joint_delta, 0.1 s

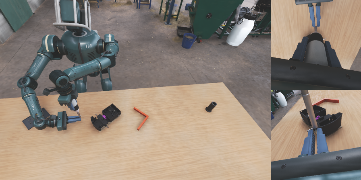R joints 69 26 -82 54 -22 69 -99, 553 -22 86, -15 97 -20, 99 15 0, 7. L joints 106 -2 -90 47 -78 101 -49, 553 -12 239, 0 0 -100, -99 16 0, 37. Torso joints 286. Base. Camera 1007 230 863, -64 15 -75, 16 99 6

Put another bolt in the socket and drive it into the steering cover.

R501500500501500499500501 L503501502500502503500463
